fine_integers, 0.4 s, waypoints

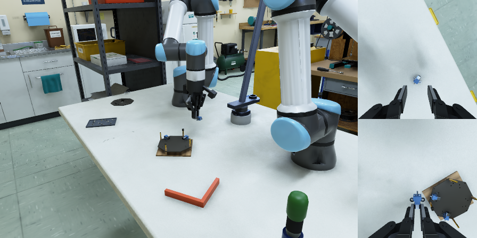R 294 16 886, 1 -3 -100, 95 31 0, 10. L 174 769 866, 0 0 -100, 50 86 0, 41. Camera 917 860 1295, -50 -78 -38, -83 55 -5
29362,1551,88650,18250,25255,-240,1039,17408,76896,86609,8161,30325,33,4061

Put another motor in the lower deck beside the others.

38959,5824,87675,20548,23131,-451,5,17387,76922,86604,8155,30321,19,4061
